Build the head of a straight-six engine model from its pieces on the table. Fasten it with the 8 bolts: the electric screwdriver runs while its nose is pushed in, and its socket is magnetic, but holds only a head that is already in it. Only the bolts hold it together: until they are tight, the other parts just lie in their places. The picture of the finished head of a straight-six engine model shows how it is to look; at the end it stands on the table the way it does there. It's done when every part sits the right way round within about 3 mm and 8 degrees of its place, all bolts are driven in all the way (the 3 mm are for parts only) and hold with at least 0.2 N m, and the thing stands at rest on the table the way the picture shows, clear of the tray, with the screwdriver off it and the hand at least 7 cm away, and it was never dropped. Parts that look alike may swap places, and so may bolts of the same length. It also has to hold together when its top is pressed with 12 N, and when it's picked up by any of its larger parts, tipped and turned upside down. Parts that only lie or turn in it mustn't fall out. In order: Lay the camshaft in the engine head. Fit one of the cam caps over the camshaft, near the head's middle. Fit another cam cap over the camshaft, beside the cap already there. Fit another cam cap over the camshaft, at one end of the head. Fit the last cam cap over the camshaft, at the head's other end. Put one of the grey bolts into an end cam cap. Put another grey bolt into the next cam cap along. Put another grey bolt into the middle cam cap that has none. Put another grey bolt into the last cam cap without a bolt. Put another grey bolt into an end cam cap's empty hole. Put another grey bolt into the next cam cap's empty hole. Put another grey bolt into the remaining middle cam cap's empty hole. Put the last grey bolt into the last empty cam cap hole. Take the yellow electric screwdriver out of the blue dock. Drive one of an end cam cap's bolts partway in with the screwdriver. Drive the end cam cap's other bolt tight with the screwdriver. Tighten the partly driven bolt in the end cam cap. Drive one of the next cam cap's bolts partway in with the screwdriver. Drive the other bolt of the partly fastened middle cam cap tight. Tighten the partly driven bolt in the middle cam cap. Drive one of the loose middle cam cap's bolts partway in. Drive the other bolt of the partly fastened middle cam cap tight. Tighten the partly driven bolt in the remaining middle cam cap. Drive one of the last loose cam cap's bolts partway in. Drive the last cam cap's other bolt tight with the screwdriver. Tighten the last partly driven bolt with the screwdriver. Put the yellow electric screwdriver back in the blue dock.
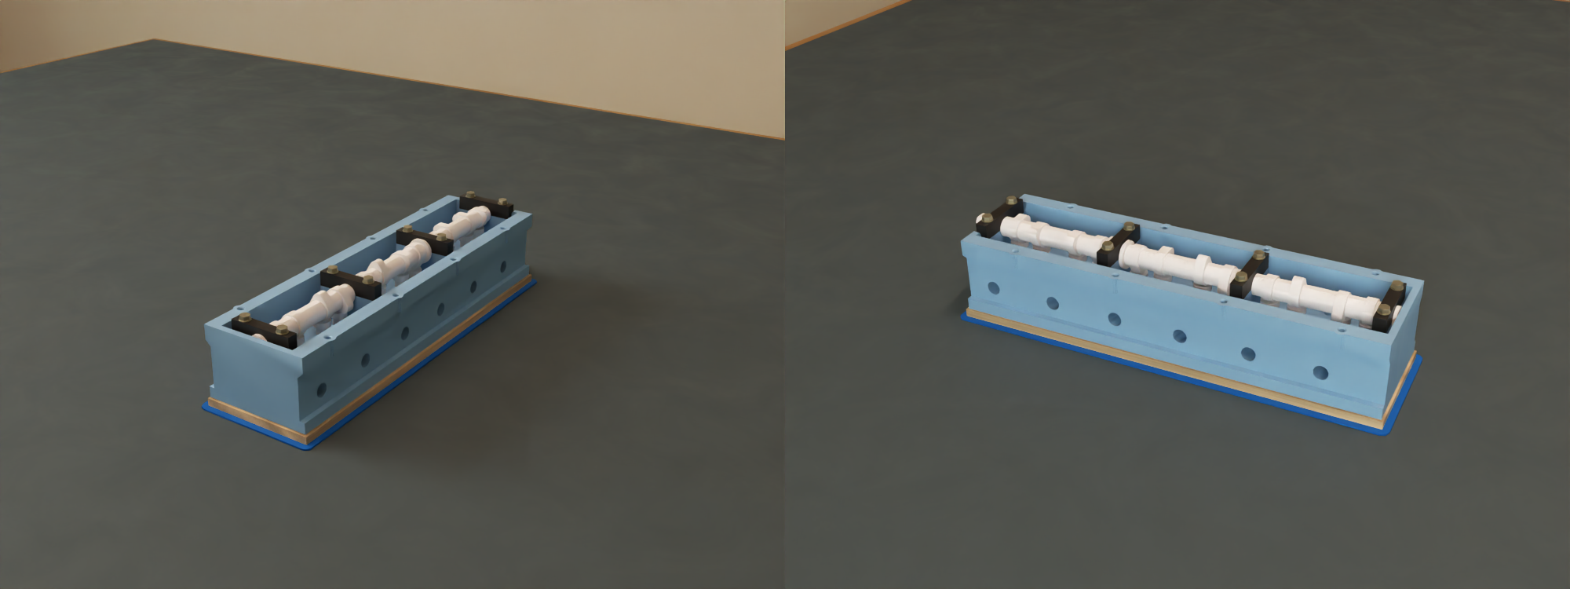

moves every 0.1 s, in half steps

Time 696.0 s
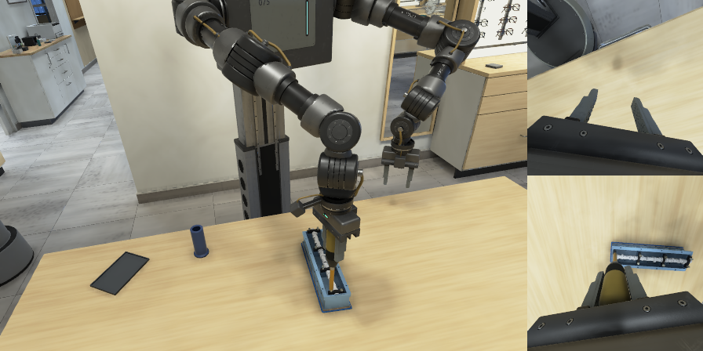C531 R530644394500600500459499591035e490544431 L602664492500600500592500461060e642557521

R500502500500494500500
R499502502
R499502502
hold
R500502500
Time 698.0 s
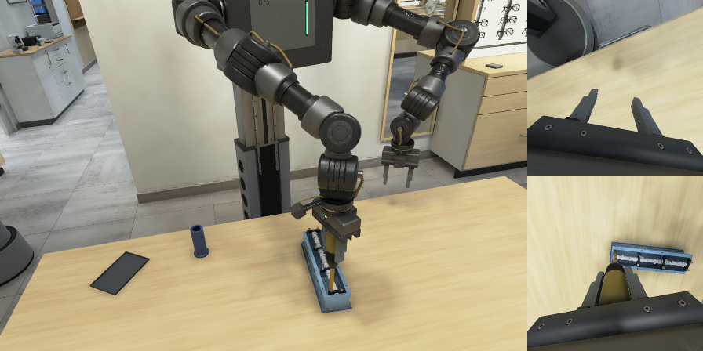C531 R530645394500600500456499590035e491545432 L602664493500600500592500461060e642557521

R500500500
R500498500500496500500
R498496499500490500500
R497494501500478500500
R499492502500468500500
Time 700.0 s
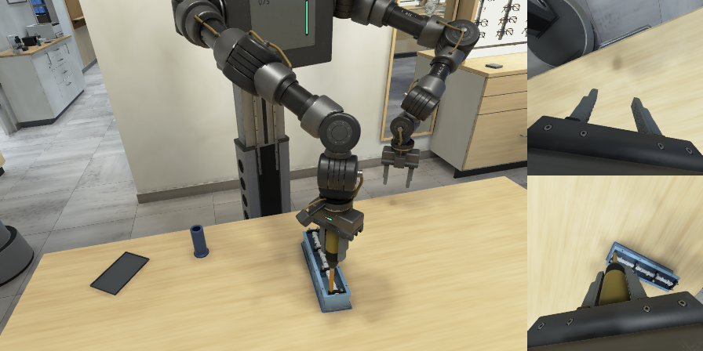C531 R530645394500600500428500570035e490545432 L602664493500600500592500461060e642557521

hold
hold
hold
hold
hold
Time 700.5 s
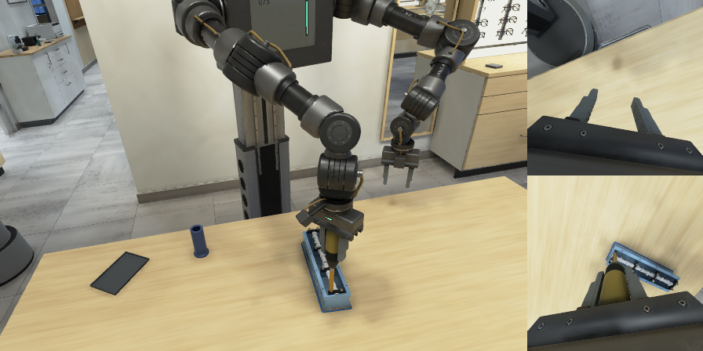C531 R530645394500600500428500570035e491545432 L602664493500600500592500461060e642557521

hold
hold
R498504499
R497506501
R497508501
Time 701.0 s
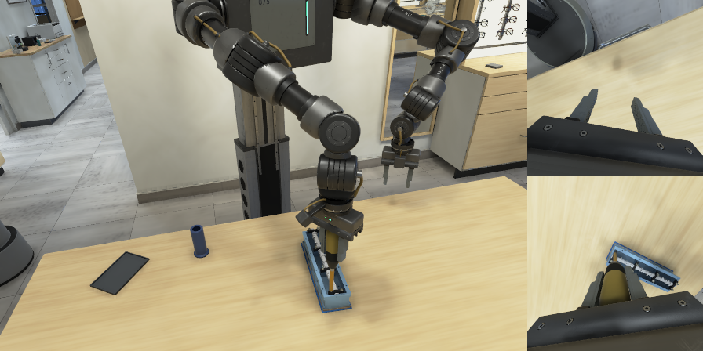C531 R530645394500600500428500570035e490545432 L602664493500600500592500461060e642557521

hold
R500508500
hold
hold
R498504499
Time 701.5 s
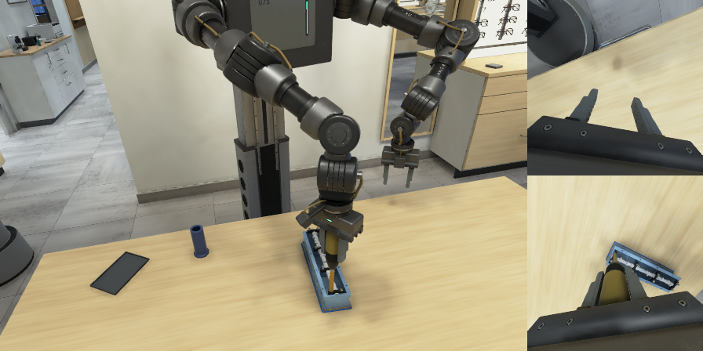C531 R530646394500600500428500570035e491546432 L602664493500600500592500461060e642557521

hold
hold
hold
hold
hold
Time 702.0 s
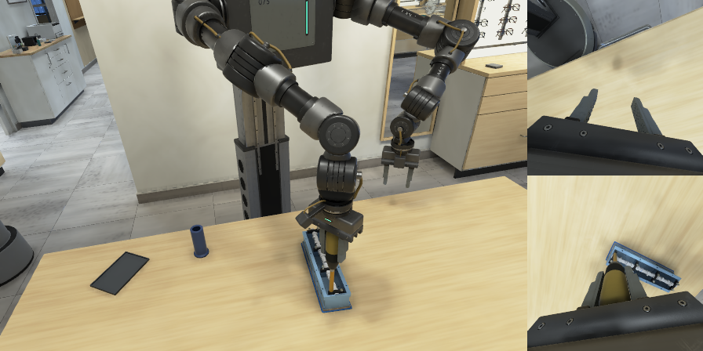C531 R530646394500600500428500570035e491546432 L602664493500600500592500461060e642557521

hold
hold
hold
R498506499
hold
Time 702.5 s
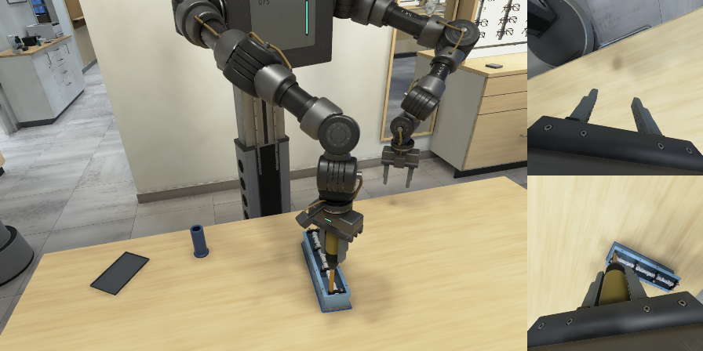C531 R530646394500600500428500570035e491546432 L602664493500600500592500461060e642557521

hold
hold
R500506500
hold
hold
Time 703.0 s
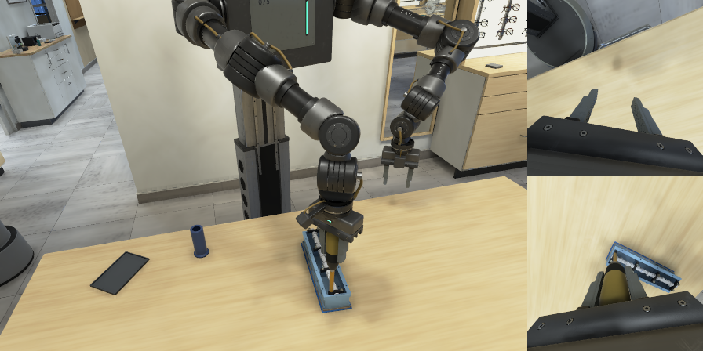C531 R530646394500600500428500570035e491546432 L602664493500600500592500461060e642557521

hold
R498506499
hold
hold
R498506499
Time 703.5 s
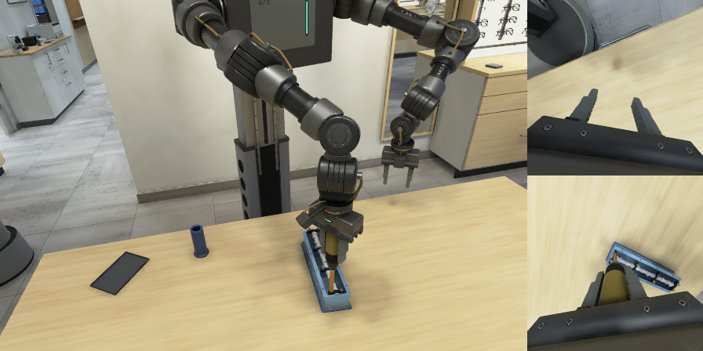C531 R530646394500600500428500570035e491546432 L602664493500600500592500461060e642557521

hold
hold
hold
hold
hold
